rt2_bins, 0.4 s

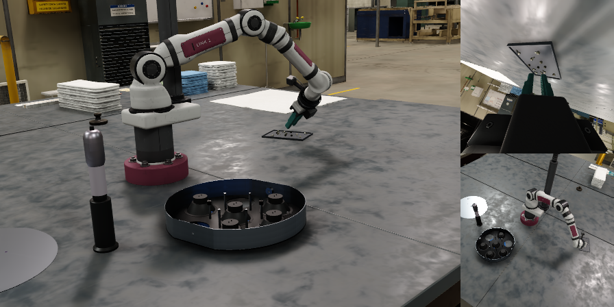R 4 533 50, -71 26 -65, -12 -96 -25, 15. Camera 1169 -741 435, -73 63 -27, 66 75 -5

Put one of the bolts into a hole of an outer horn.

0 129 129 115 95 192 72 221
